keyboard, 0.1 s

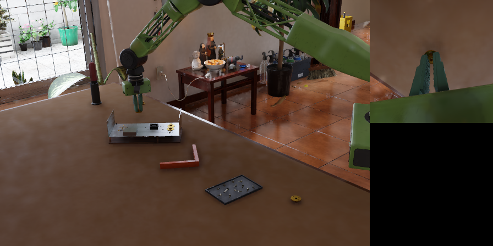R -227 696 1779, 0 100 0, -92 0 -38, 9. Base. Camera 725, -2 39 92, 100 4 0

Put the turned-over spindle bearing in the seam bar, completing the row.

> d4 r3 s5 q4 x9
